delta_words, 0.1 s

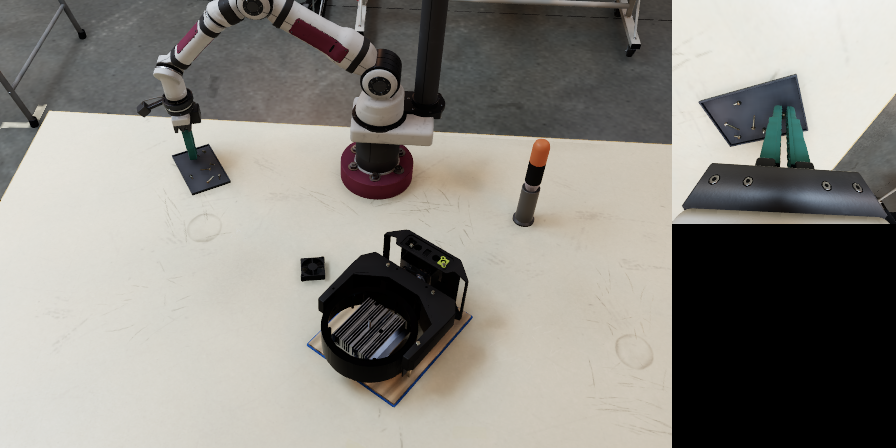R -351 1246 1392, 7 100 1, -11 -1 99, 6. Camera 1267, 0 73 68, 100 0 0

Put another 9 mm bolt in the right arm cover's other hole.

R right 8 up 16 near 14 tipnear 3 ccw 4 tipright 1 close 6
